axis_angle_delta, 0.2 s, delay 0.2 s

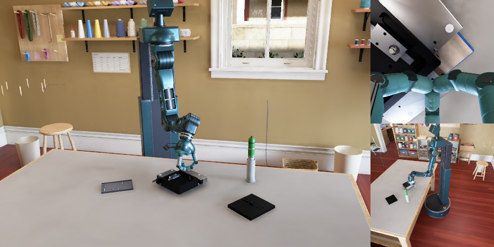R 449 12 813, 0 0 -100, -67 74 0, 1, tips 0 -8 136, 8 4 136, -7 4 136. Base. Camera 1950 -385 1548, -92 25 -30, 27 96 -3

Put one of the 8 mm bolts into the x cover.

position: 0.0 0.0 -0.2; gripper: 0.0; thumb: 0.0 0.1 -0.1; index: -0.1 -0.1 -0.1; middle: 0.0 -0.1 0.0
base: 0.0 0.0 0.0
